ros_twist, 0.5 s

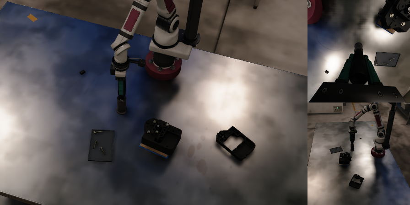R 302 -102 151, 1 1 -100, 97 26 1, 32. Camera 1371 277 1568, -59 -13 -80, -29 96 5

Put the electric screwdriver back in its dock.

twist: {linear: {x: -0.001, y: -0.001, z: -0.014}, angular: {x: 0.00, y: 0.00, z: 0.00}}
gripper: {position: 0.000}
